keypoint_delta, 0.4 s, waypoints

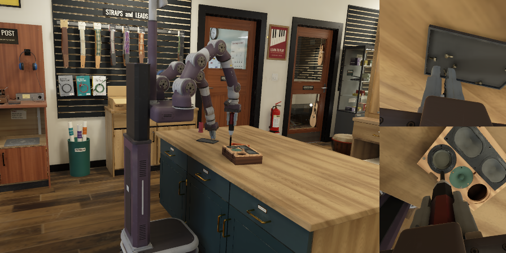R 273 335 1865, 0 100 0, 92 0 -39, 31. L 195 516 2250, 20 94 28, -87 4 49, 9. Base. Camera 554, 1 19 98, 100 -3 0

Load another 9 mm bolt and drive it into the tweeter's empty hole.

R500498500529501488471501512 L491507528516499501515501469 B500500500
